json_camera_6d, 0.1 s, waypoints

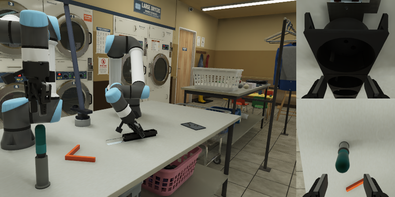R -357 30 715, -4 99 17, -78 -13 61, 56. L -53 193 1240, 45 77 45, -56 -15 82, 58. Camera 1196, 4 -99 -17
{"right": {"position": [-0.357, 0.030, 0.715], "rotation": [-0.622, 0.106, -0.775, -0.782, -0.134, 0.609], "gripper": 0.056}, "left": {"position": [-0.053, 0.193, 1.240], "rotation": [-0.697, 0.620, -0.361, -0.556, -0.150, 0.818], "gripper": 0.058}}

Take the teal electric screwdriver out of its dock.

{"right": {"position": [-0.357, 0.030, 0.715], "rotation": [-0.622, 0.106, -0.775, -0.782, -0.134, 0.609], "gripper": 0.056}, "left": {"position": [-0.056, 0.174, 1.234], "rotation": [-0.701, 0.619, -0.356, -0.554, -0.158, 0.817], "gripper": 0.062}}
